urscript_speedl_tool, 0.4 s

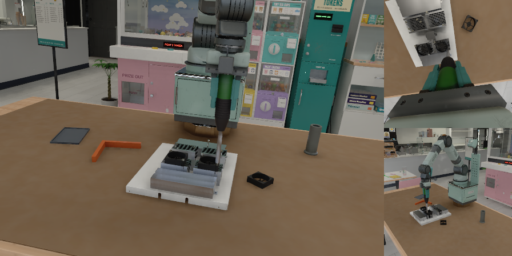R 89 186 729, 0 100 0, 98 0 -21, 37. Camera 428, 2 33 94, 100 -7 0

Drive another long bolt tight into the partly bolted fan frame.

speedl(in_tool([-0.003, -0.004, -0.001, 0.00, 0.00, 0.00]), a=5)
rq_move(254)
